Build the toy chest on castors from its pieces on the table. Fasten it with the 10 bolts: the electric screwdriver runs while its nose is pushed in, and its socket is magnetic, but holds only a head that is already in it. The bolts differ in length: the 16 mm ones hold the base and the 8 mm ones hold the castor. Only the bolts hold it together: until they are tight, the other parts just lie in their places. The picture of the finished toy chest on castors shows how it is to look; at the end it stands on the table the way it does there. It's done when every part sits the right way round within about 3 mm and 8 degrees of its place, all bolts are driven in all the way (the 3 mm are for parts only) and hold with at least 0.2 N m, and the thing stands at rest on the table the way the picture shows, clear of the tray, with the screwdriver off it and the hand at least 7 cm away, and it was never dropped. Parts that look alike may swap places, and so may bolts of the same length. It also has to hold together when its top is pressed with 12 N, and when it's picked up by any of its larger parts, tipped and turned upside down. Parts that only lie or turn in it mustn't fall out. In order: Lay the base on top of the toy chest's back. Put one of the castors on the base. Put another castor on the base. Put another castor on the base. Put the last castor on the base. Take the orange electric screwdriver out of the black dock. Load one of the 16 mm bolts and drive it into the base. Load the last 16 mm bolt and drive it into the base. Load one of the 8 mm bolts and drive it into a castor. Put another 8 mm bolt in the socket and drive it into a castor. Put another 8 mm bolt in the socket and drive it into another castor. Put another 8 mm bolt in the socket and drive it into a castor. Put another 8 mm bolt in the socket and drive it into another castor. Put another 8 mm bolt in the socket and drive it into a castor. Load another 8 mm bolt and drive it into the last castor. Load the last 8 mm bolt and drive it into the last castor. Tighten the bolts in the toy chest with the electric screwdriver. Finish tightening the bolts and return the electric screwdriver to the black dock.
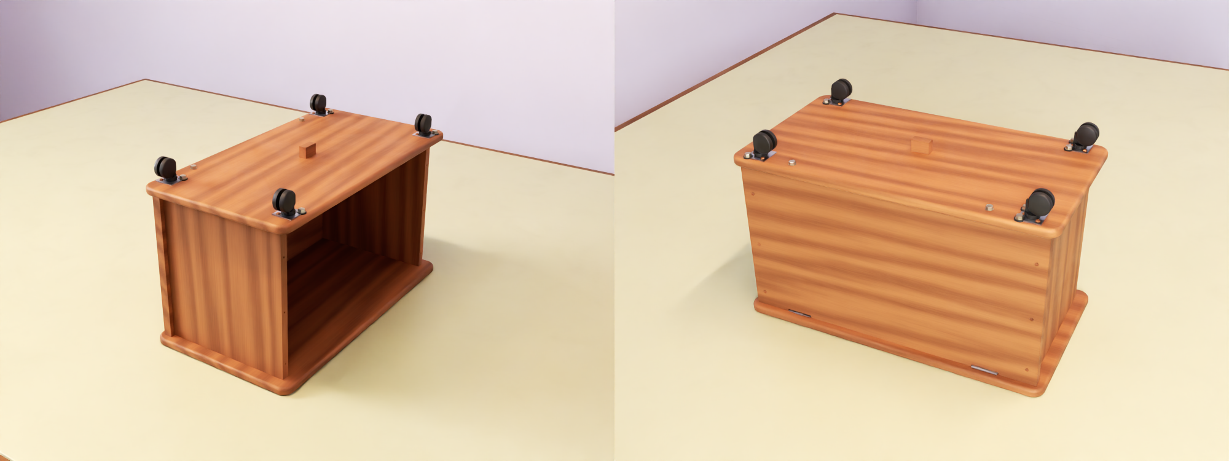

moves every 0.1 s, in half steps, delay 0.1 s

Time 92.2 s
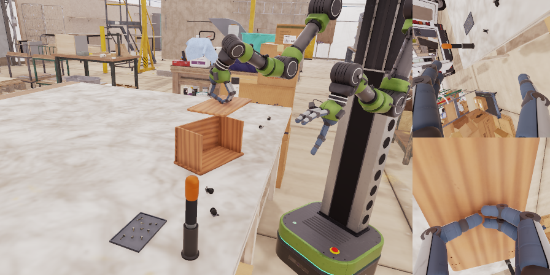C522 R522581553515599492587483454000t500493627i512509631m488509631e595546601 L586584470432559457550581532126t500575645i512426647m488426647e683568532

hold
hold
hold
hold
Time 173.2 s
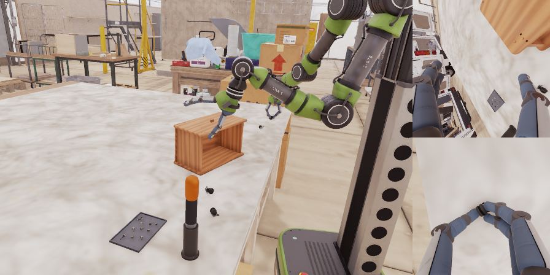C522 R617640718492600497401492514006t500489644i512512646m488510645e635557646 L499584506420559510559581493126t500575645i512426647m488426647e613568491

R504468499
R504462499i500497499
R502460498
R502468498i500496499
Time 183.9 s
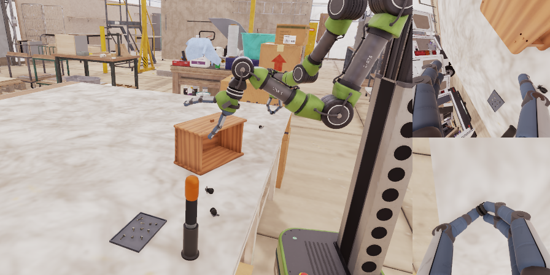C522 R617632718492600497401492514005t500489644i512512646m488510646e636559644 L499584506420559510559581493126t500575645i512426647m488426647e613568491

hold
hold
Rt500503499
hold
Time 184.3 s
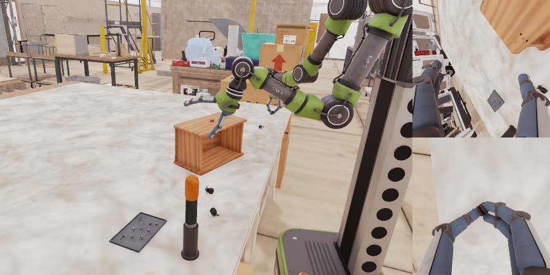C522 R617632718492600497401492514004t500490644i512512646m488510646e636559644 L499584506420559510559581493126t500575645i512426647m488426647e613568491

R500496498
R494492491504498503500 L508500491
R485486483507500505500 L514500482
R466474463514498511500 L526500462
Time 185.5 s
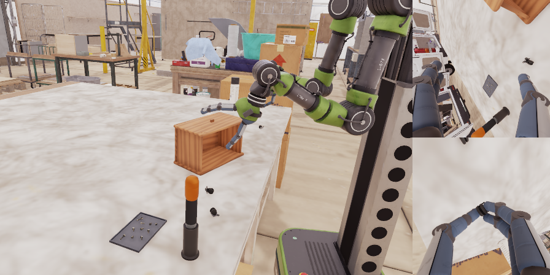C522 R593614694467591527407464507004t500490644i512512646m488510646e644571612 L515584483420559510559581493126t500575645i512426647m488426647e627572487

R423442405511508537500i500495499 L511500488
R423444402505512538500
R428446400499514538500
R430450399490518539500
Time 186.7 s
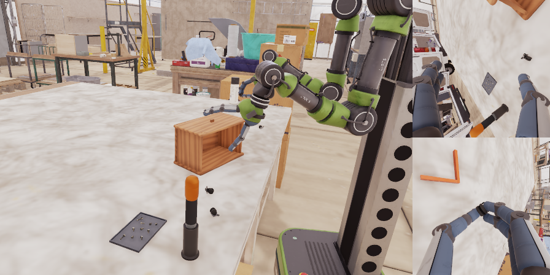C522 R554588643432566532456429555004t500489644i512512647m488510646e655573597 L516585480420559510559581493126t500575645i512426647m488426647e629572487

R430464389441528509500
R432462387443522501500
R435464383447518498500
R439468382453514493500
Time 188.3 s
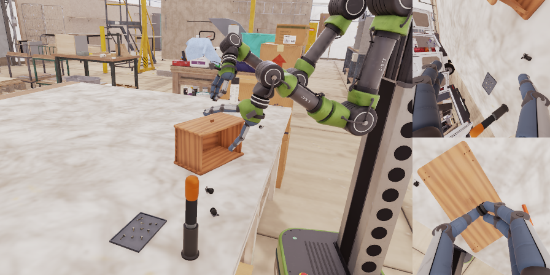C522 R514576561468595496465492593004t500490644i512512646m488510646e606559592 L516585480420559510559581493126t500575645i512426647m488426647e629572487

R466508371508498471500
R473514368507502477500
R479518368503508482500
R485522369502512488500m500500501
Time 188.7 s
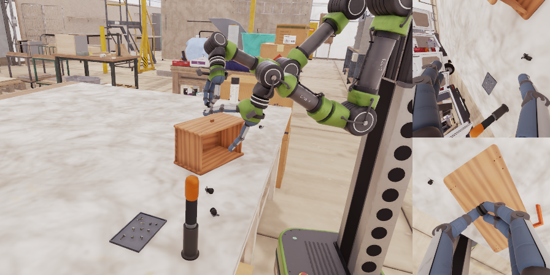C522 R508578539485599500463495593004t500490644i512512646m488510646e592547581 L516585480420559510559581493126t500575645i512426647m488426647e629572487

R488528375502514492500
R490538404501512496500
R495546442498508498500m500499499
R499544475m500498498
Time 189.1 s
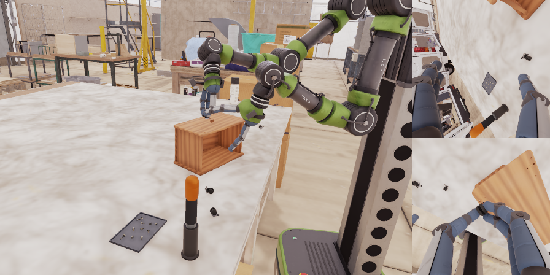C522 R506584519491600502470495595004t500490644i512512646m488510647e585536569 L516585480420559510559581493126t500575645i512426647m488426647e629572487

R500532492m500499499
R500516498i500495498
hold
hold
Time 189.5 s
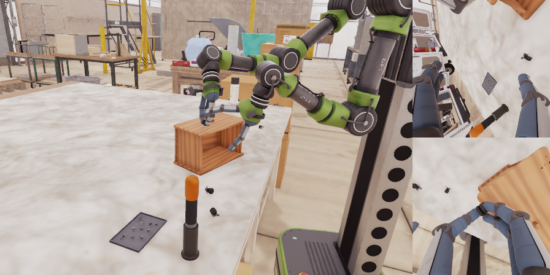C522 R505589517491600502471496596004t500490644i512511646m488509646e585534567 L516585480420559510559581493126t500575645i512426647m488426647e629572487

hold
hold
Ri500494498
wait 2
R504498503
Rm500500501
hold
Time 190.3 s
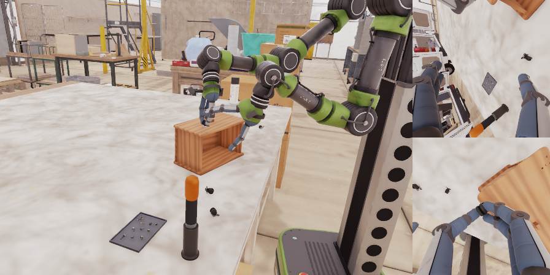C522 R505589517491600501471496596004t500489644i512511646m488509646e585535567 L516585480420559510559581493126t500575645i512426647m488426647e629572487

hold
Rm500500499
hold
hold
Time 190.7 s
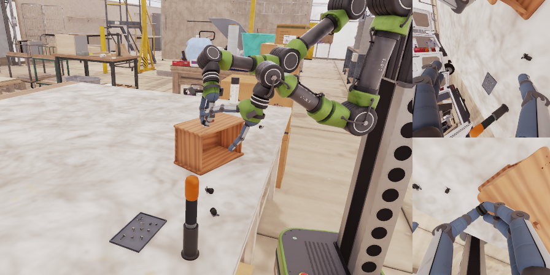C522 R505589517491600501471496596004t500489644i512511646m488510646e585535568 L516585480420559510559581493126t500575645i512426647m488426647e629572487

hold
hold
hold
Rm500500501
hold
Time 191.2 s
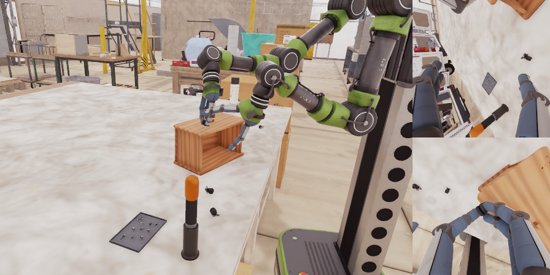C522 R505589517491600501471496596004t500489644i512511646m488510646e585535568 L516585480420559510559581493126t500575645i512426647m488426647e629572487

Ri500495498m500498499
hold
Rm500499499
hold
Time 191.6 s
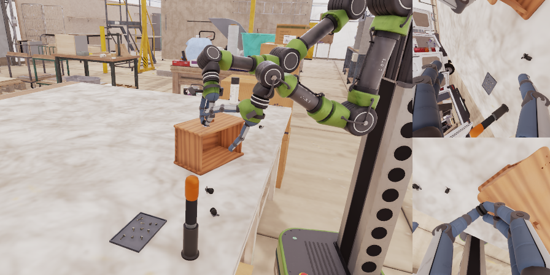C522 R505589517491600501471496596003t500489644i512511646m488509645e585535568 L516585480420559510559581493126t500575645i512426647m488426647e629572487

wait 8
Rm500500501
hold
hold
hold
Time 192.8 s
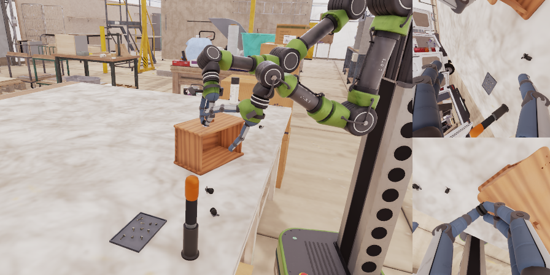C522 R505589517491600501471496596004t500489644i512511646m488510646e585535568 L516585480420559510559581493126t500575645i512426647m488426647e629572487

R501502504
R496518509502502502500
R491534517504504503500
R493538515
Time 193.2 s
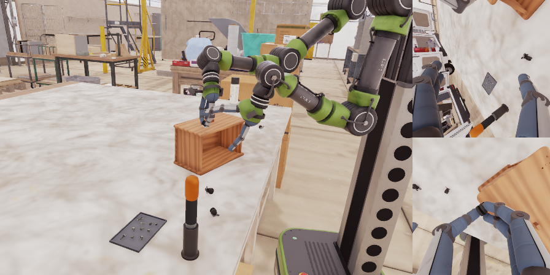C522 R505590517491600502471496596004t500489644i512511646m488510647e585535568 L516585480420559510559581493126t500575645i512426647m488426647e629572487

R496530511502502502500
R501518506
hold
hold
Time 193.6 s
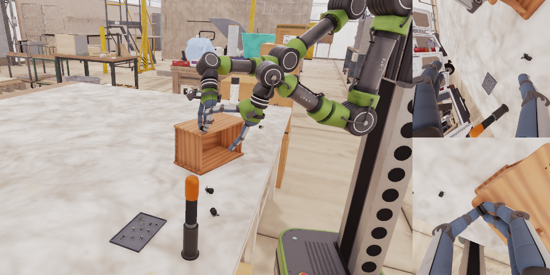C522 R503596519490599503473494596004t500489644i512511646m488510647e584534568 L516585480420559510559581493126t500575645i512426647m488426647e629572487

hold
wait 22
R504500501502500498500
R504502501504500499500
R504504501504500499500m500500499
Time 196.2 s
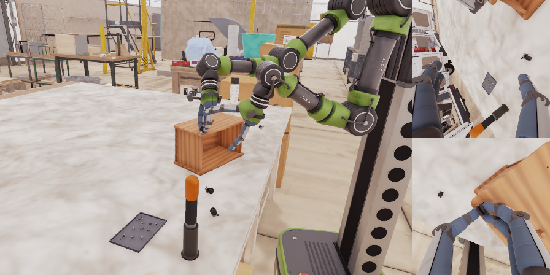C522 R504597519490599504473493596004t500489644i512511646m488510647e584534568 L516585480420559510559581493126t500575645i512426647m488426647e629572487

R504506503
R504506503
R502504502t500502500i500498500m500499500
hold
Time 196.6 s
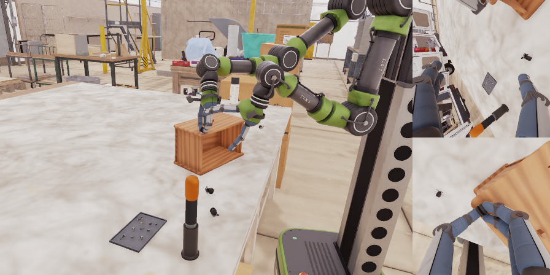C522 R504598519490599506472492596002t500491644i512510646m488510646e584533567 L516585480420559510559581493126t500575645i512426647m488426647e629572487

R504502501
Ri500497499m500498500
Rm500498499
R504500503i500496498
Rt500502499
Ri500496499m500499500
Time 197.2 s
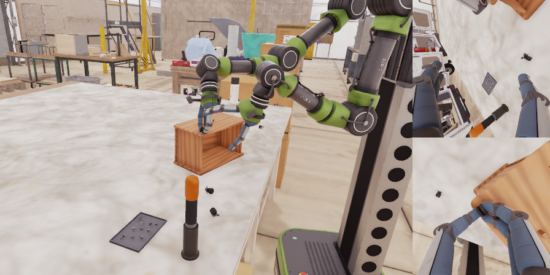C522 R504598519490599506473492596001t500491644i512510646m488508646e584533567 L516585480420559510559581493126t500575645i512426647m488426647e629572487

hold
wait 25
R504498503t500501500i500498499
R504496503t500499500i500501500
Rt500498500i500502500m500502500
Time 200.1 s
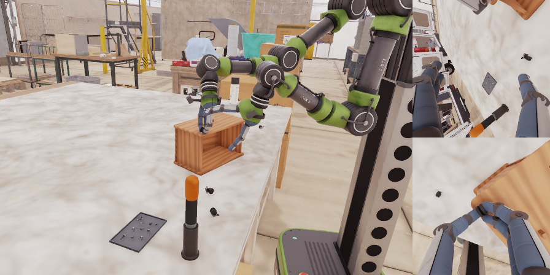C522 R504598519490599506472492596001t500491644i512510646m488508646e584533567 L516585480420559510559581493126t500575645i512426647m488426647e629572487

Rt500497500i500503500m500503500
Rt500496500i500504500m500505500
Rt500492500i500508500m500509500
Rt500492501m500509501
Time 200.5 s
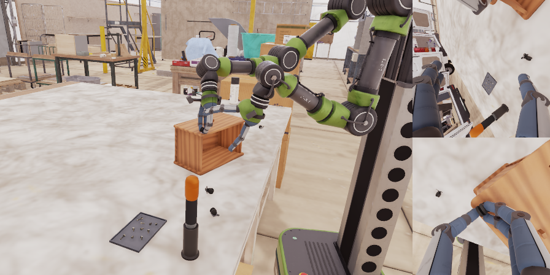C522 R504598519490599506472492596007t500488644i512513646m488511646e584533567 L516585480420559510559581493126t500575645i512426647m488426647e629572487

Rt500494501
hold
hold
R502492502t500499500m500501500
R502484502t500498500i500501500m500501500
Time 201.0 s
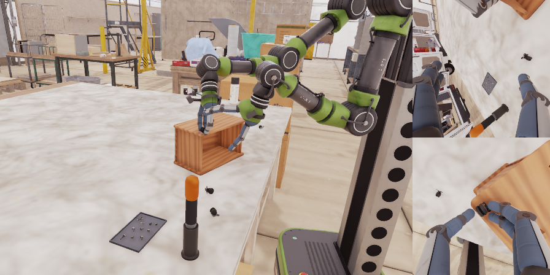C522 R504598519490599506472492596022t500480645i512520646m488519646e584533567 L516585480420559510559581493126t500575645i512426647m488426647e629572487

R502474502m500502500
R504464503
R504460503m500501500
R504458503
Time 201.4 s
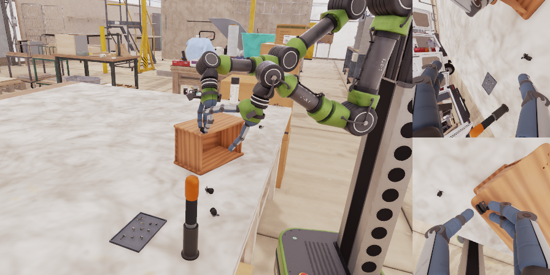C522 R504595519490599506473492596025t500478645i512521646m488521646e584534567 L516585480420559510559581493126t500575645i512426647m488426647e629572487

R504468503
R504480503
hold
hold
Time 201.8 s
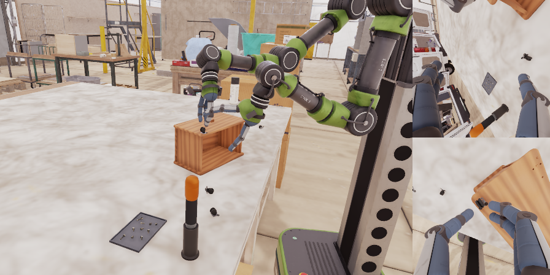C522 R504589519490599506473492596025t500478645i512521646m488521647e584534568 L516585480420559510559581493126t500575645i512426647m488426647e629572487

hold
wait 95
L502500500498504500500t500498501i500502501m500502501
L502504500494512499500t500494503i500505502m500505502
L502512502486526497500t500488504i500509503m500509503
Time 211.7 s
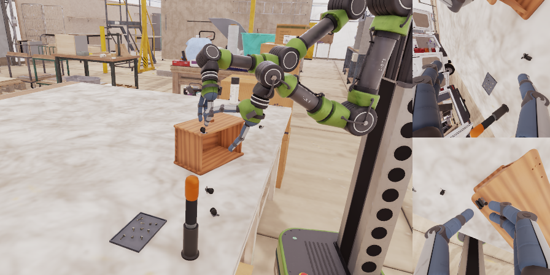C522 R504589519490599506473492596025t500478645i512521646m488521647e584534567 L516585480420559511559580492126t500574646i512427647m488427647e629572487

L501524504478544496500t500480505i500515504m500515504
L499534504469560494500
L499540504463574493500t500484502i500513502m500513502
L499542504457580492500t500494500i500505500m500505500
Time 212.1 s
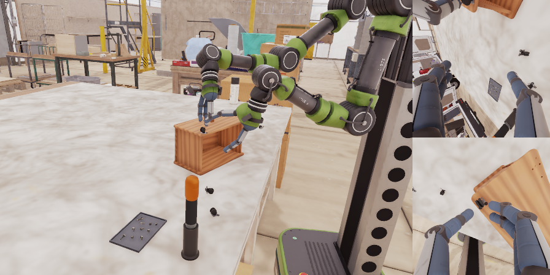C522 R504589519490599506473492596025t500478645i512521646m488521647e584534567 L516589481426563523555576466096t500555651i512441651m488441651e628572486

L499544506456584494500t500492499i500507500m500507500
L499544506454584493500t500498498i500502499m500502499
L499544506455584491500t500493498i500506499m500506499
L499542506455584491500t500498498i500503498m500503498
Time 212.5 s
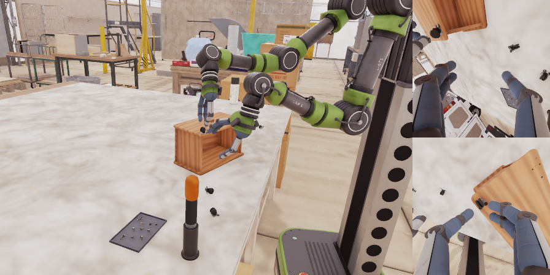C522 R504589519490599506473492596025t500478645i512521646m488521647e584534568 L516597482444574538530561426081t500546650i512448651m488448651e624571486

L498544508457584492500t500492498i500508499m500508499
L498544508456584494500t500495497i500506498m500506498
L497542507456584494500t500488496i500512497m500512497
L496542509454584493500t500486495i500516496m500516496
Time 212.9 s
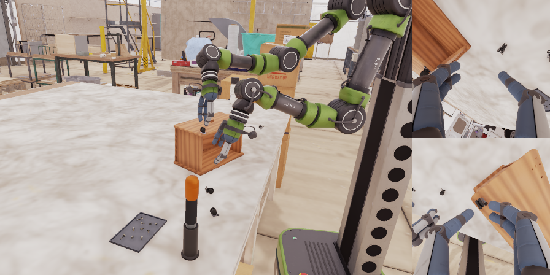C522 R504589519490599506473492596025t500478645i512521646m488521647e584534568 L515605483468586539490538408064t500538647i512457649m488457649e620570486

L498544510454584493500t500478493i500522495m500522495
L498546510454584493500t500484496i500517497m500517497
L498546510457584492500t500484496i500517497m500517497
L498548512457584492500t500488497i500513498m500513498
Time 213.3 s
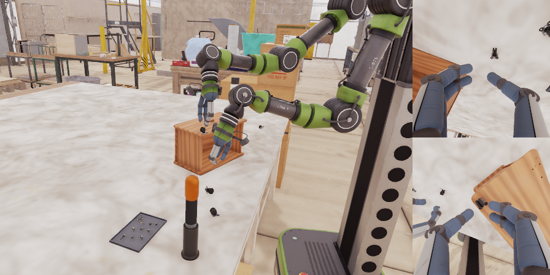C522 R504589519490599506473492596025t500478645i512521646m488521647e584534568 L515614484489596526446516417020t500517641i512479644m488479644e617570487

L500552512456584494500t500492498
L502554513462572495500t500514506i500491504m500491504
L504554509474550497500
L503546505486528499500t500513505i500490503m500490503
